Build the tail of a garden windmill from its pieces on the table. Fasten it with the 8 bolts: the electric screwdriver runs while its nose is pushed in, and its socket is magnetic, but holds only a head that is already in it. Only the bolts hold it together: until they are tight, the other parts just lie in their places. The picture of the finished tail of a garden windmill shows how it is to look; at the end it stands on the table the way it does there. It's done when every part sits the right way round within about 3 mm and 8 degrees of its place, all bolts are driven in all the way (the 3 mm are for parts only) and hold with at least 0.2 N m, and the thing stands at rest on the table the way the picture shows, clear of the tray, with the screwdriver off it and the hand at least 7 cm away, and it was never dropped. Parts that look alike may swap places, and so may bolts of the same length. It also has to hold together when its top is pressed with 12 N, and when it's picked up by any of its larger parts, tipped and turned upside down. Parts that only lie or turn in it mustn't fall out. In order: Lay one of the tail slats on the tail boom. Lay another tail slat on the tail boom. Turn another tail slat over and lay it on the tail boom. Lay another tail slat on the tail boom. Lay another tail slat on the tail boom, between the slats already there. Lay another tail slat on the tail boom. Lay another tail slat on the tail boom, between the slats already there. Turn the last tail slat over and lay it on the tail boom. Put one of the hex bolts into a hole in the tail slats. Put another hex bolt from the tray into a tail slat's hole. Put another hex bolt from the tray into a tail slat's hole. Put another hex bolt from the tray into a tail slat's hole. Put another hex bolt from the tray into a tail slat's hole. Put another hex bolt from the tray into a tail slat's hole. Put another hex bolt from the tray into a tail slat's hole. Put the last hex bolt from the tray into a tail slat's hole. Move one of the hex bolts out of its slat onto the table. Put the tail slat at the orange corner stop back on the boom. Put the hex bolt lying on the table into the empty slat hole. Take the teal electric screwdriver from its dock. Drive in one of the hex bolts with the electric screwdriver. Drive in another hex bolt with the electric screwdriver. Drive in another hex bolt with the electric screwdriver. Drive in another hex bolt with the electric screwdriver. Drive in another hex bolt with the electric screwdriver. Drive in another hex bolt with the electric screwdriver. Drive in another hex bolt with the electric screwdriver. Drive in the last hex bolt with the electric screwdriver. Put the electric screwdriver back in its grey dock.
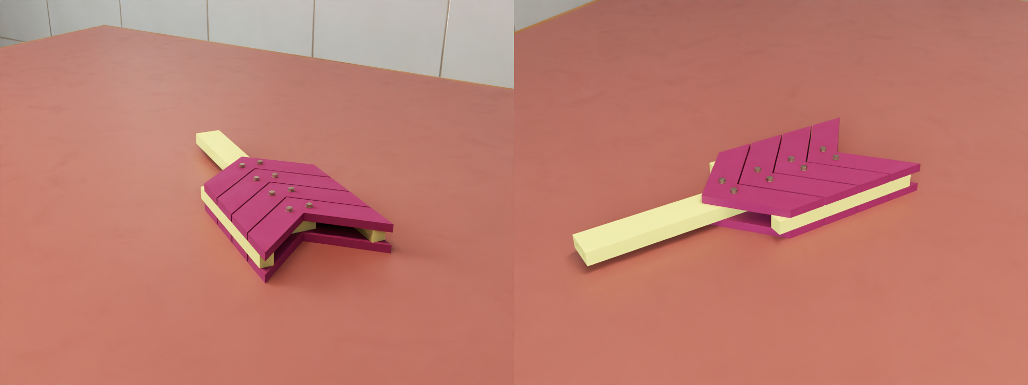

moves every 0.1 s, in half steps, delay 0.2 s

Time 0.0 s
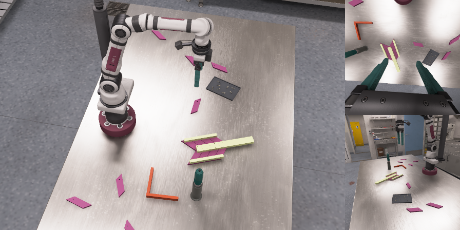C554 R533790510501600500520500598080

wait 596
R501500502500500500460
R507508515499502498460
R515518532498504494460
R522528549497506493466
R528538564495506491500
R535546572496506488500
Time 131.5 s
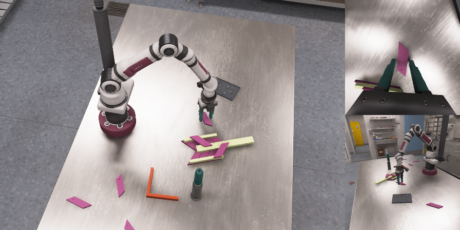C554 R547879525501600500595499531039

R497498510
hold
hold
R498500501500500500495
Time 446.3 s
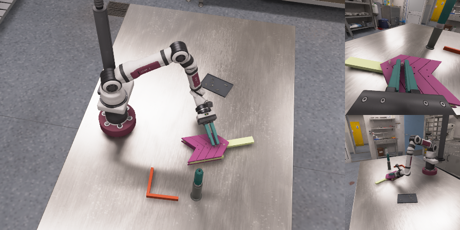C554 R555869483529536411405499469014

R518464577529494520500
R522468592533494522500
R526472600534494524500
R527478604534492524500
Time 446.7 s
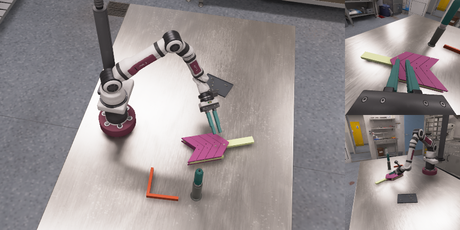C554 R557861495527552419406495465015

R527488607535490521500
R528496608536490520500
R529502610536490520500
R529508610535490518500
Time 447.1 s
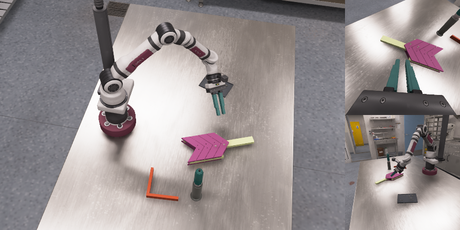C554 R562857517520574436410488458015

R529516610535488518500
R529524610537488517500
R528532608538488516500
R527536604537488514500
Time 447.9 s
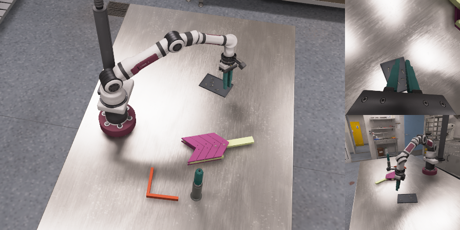C554 R574865562504598482421492439015

R511528532518494503500
R507514515
hold
hold
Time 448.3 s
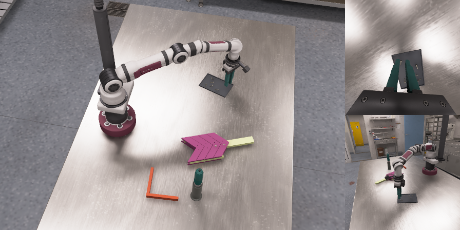C554 R577873574498600500426499433015

hold
hold
hold
hold
hold
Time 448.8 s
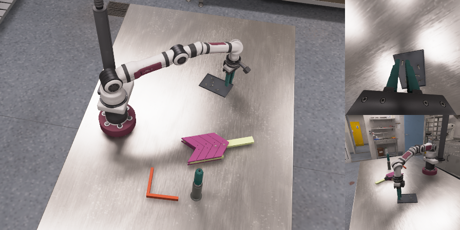C554 R577874574499600501426500433015

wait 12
R500502500500502500500
R497510502500506500500
R495520504500510500500
R497522502500510500500
R497518500
R500510500
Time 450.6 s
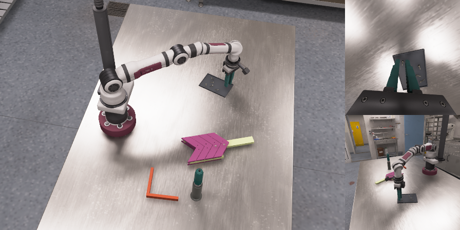C554 R577876574499600501423500436015

R501504502
R501504502
hold
hold
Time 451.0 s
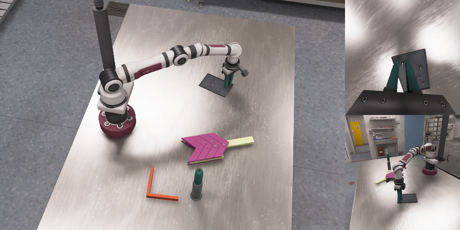C554 R577879575499600501422500438015

R498502501500500500485
hold
hold
R500502500
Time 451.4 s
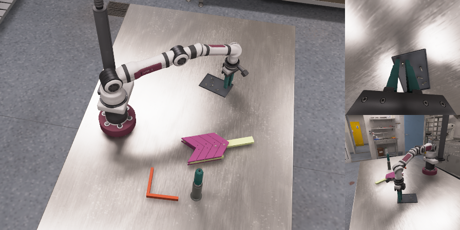C554 R577879575499600501422500438015

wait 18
R505492496497500500500
R508482491495502497500
R519472472486502488500
R528466452475502482500
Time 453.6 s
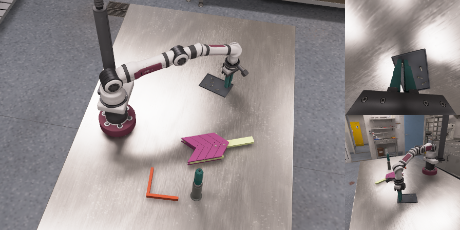C554 R577878574498600501422499438006

R532468431464502478500
R531472414459504474500
R524474402458504473500
R516476395460502473500
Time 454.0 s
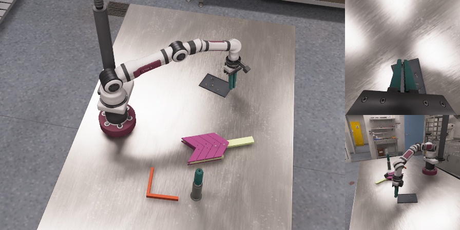C554 R583871562512597481420498440006

R508482391462502474500
R499486390462504474500
R492486391464504475500
R485484394466502476500
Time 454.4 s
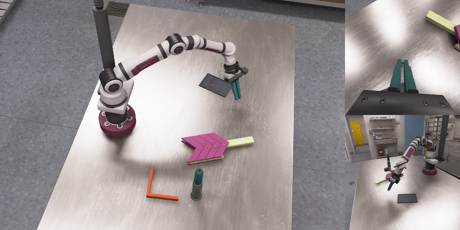C554 R586868543528586458419498442006

R477486398466502476500
R471490400466504476500
R465492405467504478500
R459494410467504478500
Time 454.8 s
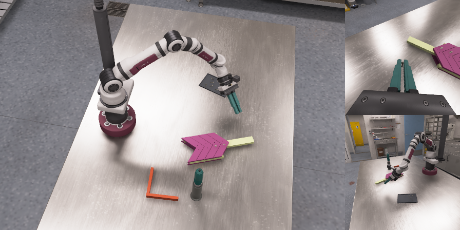C554 R583865520541567438418499443006

R451498413466502476500
R443502420466502473500
R443504433467502475500
R452504449473502478500
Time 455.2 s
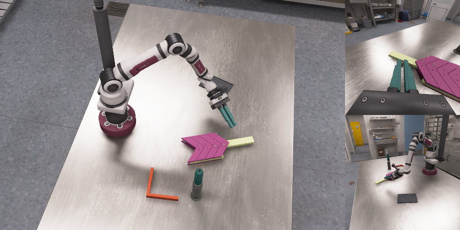C554 R572864498551539423417500445006

R467506468480502485500
R481510482488502492500
R491510492
R498506497
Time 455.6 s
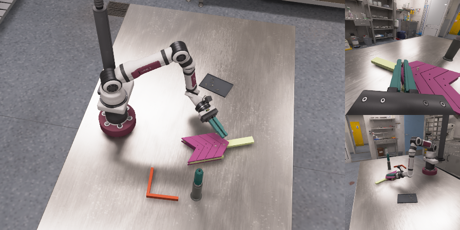C554 R564865489554520418416502445006

R502502499
hold
hold
R500500500
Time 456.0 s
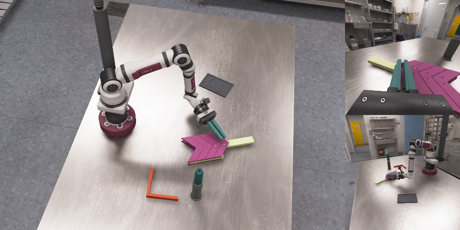C554 R563867488554517417416502446006

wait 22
R501504502
R501506502
R501506502
R500506500
hold
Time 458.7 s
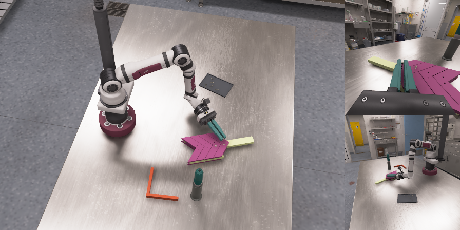C554 R563868488554517417416502446006

hold
R500502500
R502502499
R502502499
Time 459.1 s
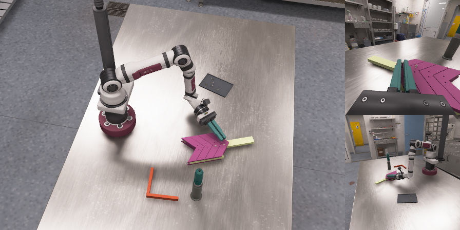C554 R563868488554517417416502446006

hold
R500502500
R498502501
R498502501
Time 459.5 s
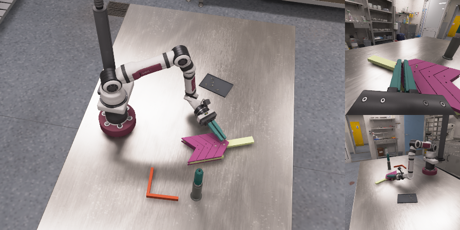C554 R564869488554517417416502446006

R499502498
hold
hold
R500500500
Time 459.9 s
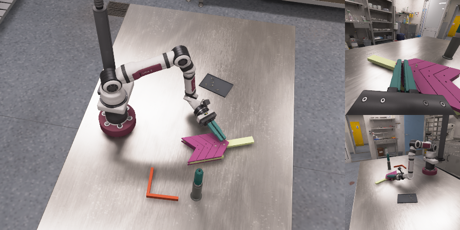C554 R563869488554517418416502445006

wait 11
R500502500
R500504500
R500506500
hold
R500502500500500500514
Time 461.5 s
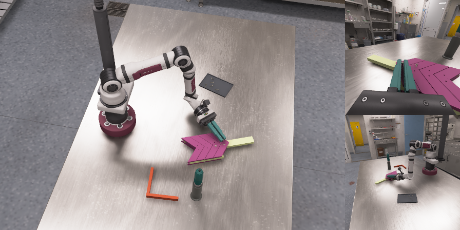C554 R563870488554517417416502446006

R500502500500500500504
hold
hold
hold
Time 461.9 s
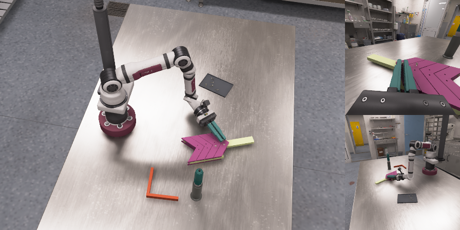C554 R563870488554517417416502446010

hold
hold
hold
hold
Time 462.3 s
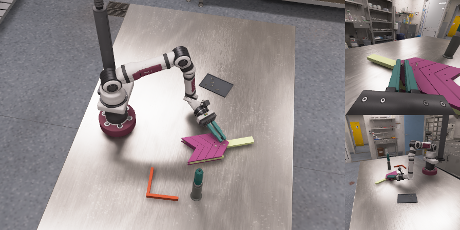C554 R563870488554517417416502446010

hold
hold
hold
hold
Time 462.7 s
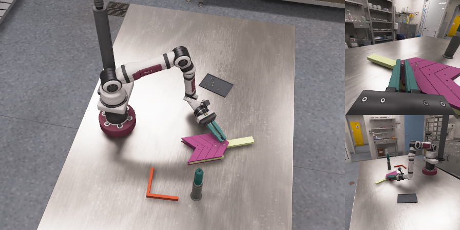C554 R563870488554517417416502446010

hold
hold
hold
hold
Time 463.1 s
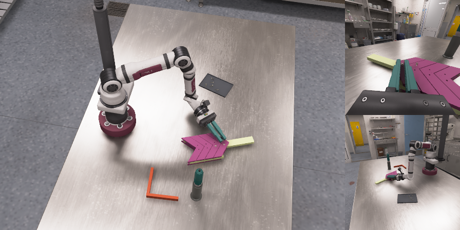C554 R563870488554517417416502446010

hold
hold
hold
hold
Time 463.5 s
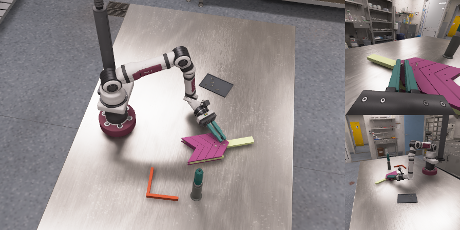C554 R563870488554517417416502446010

hold
hold
hold
hold
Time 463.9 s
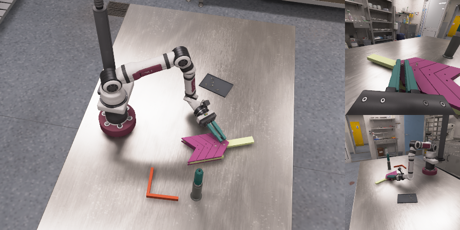C554 R563870488554517417416502446010

hold
hold
hold
hold
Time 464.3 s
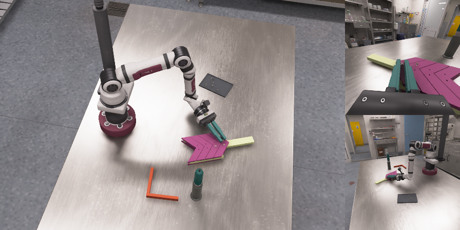C554 R563870488554517417416502446010

hold
hold
hold
hold
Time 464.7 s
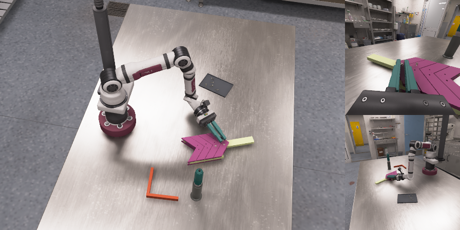C554 R563870488554517417416502446010

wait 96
R500496500
R498492501
R496484508502498503505
R497474518505498509500
R497468531509500518500
R499464544518498529500
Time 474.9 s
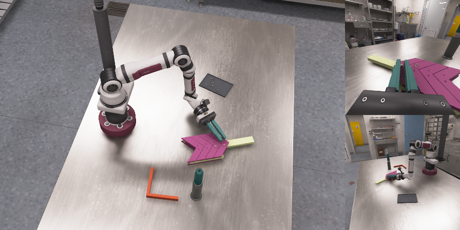C554 R563868489554518418416502445010

R501464558524496537500
R499468570525496541500
R501476578525494541500
R504482579528492539500
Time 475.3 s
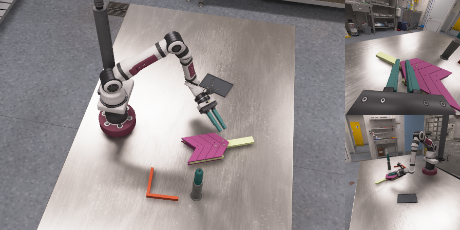C554 R562861498550538422418492443015

R508488581530490537500
R509494582529490536500
R507502586529488536500
R507508589529486536500
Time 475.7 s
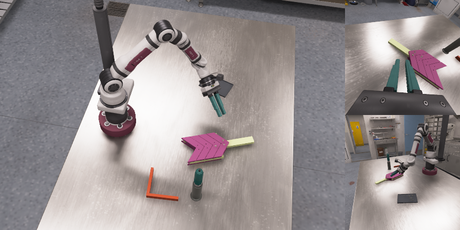C554 R563856515539565435426481436015

R505514593532484536500
R502524598537484537500
R502532598539482536500
R502540598540480537500
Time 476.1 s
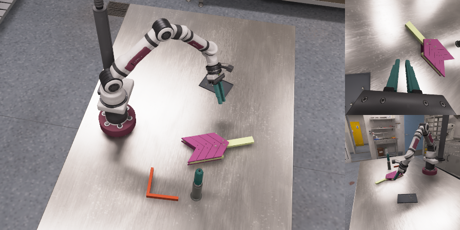C554 R564857534524585454438477425015

R501546597542480536500
R498550594542480533500
R498548578540482527500
R499542557533486522500
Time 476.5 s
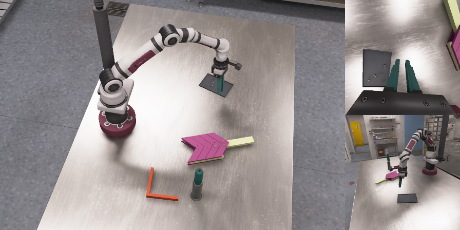C554 R564865555503598481455484412015

R500530536524490514500
hold
R501504504
hold
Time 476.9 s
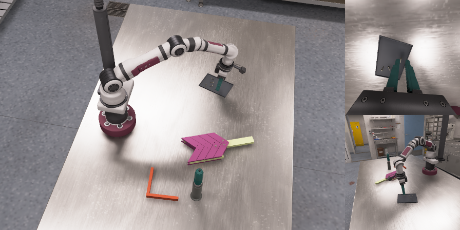C554 R564874567487599502467498406015

hold
hold
hold
hold
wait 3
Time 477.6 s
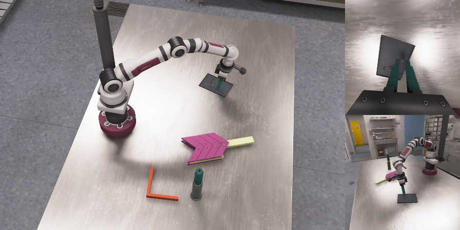C554 R564874568487599504467500406015

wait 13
R500500500500500500495
hold
hold
hold
hold
R502508499500502500500
R503518498500504500500
R504520499500504500500
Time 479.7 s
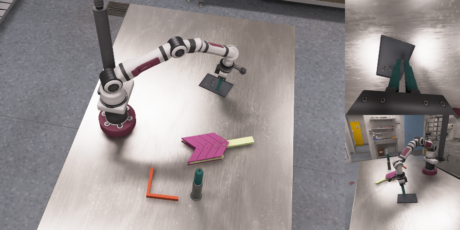C554 R564874568487599504467500406010

R504516499500504500500
R502510499
R498506501
R498504501
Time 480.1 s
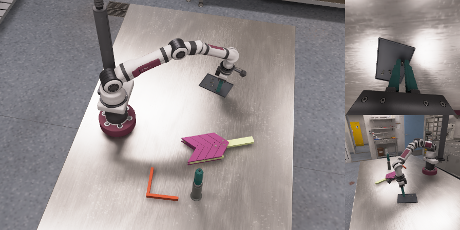C554 R565878568487599505464499407010

R498504501
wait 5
R498504501501500502490
hold
hold
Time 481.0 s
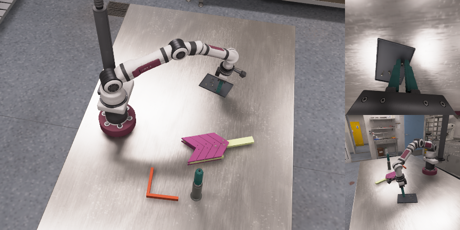C554 R565878568487599505464499407010

hold
R498506501
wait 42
R499500498499500498500
R498490494496502498500
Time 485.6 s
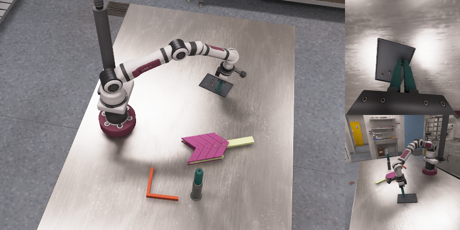C554 R565878568487599505464500407006

R496478483489506496500
R493470465481510492500
R489470442473516488500
R489472422463520486500
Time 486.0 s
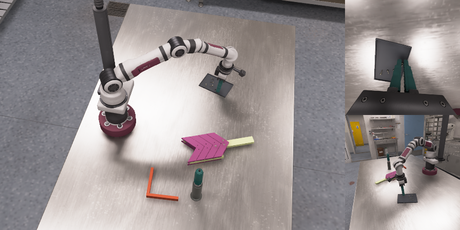C554 R564875565490599500461496408006

R485476407458524483500
R479480397457524478500
R473482393457524475500
R473480393457524475500
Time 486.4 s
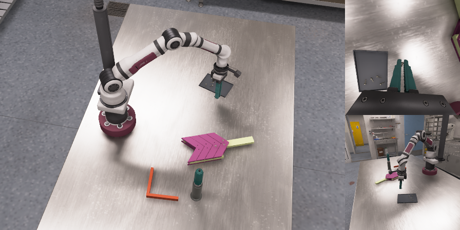C554 R561870548500597476445480419006

R475480392459522474500
R475482392460522473500
R476484396462520469500
R477488398462518469500
